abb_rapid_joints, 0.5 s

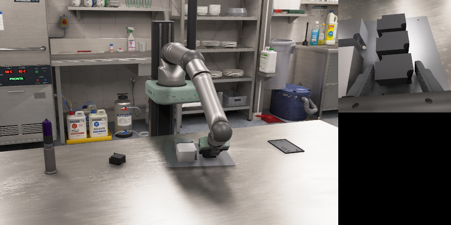R joints 7 82 8 49 1 98 10, 550 -5 32, -74 18 -65, 23 97 1, 66. Torso joints 580. Base. Camera 1755 -598 595, -91 31 -29, 32 95 2
MoveAbsJ [7.1,82.4,7.9,49.0,0.8,97.9,10.4], vmax, fine, tool0;
g_MoveTo 65.8;
Set_torso [580.4];
Set_base [0.0,0.0,0.0];

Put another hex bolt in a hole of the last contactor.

MoveAbsJ [5.5,76.8,8.3,51.8,1.4,98.1,12.3], vmax, fine, tool0;
Set_base [0.0,-0.1,0.0];
